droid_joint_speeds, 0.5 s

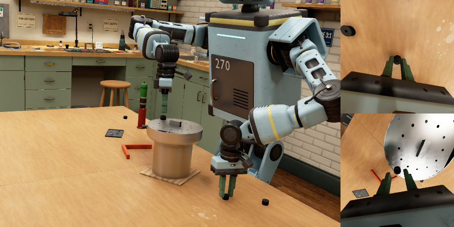R joints 105 18 -105 107 -88 75 -61, 372 -29 230, -2 1 -100, 51 86 0, 34. L joints 61 62 -90 111 -122 66 -49, 324 322 26, 0 0 -100, 96 -26 -1, 21. Torso joints 509. Base. Camera 1149 1226 572, -53 -82 -24, -85 52 8

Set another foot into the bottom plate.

[-0.28, 0.34, 0.30, -0.29, 0.72, -0.08, -0.04, 0.64, 0.16, 0.21, 0.25, 0.20, 0.65, -0.02, -0.25, 1.00, 0.000, 0.000, 0.000, 0.000]
